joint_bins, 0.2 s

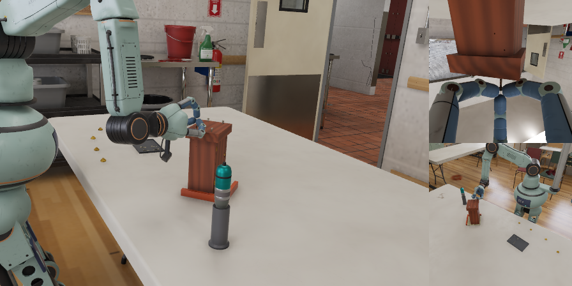R joints 61 56 112 97 88 131, 431 -290 223, 92 38 -7, -29 81 51, 6, tips 0 -11 132, 10 6 132, -9 5 132. Torso joints 321. Base. Camera -101 -1245 494, 50 81 -29, 86 -51 6

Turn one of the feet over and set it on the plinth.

128 128 128 128 128 128 24 128 124 128 130 129 128 125 130 128 128 128 128 128
